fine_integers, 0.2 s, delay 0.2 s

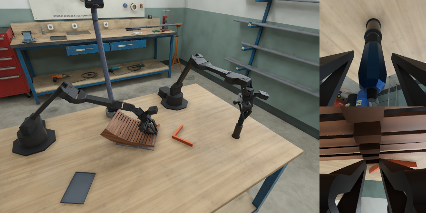R 348 148 52, 45 53 -72, -77 64 -1, 17. L 559 600 164, 13 16 -98, -78 62 0, 56. Camera 1048 -253 751, -72 43 -54, 49 87 4
34842,14810,5225,-10252,21789,4110,1683,55932,59964,16429,-12823,26548,1301,5565

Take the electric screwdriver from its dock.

34836,14796,5221,-10277,21782,4115,682,55913,59966,16350,-12819,26549,1304,1814
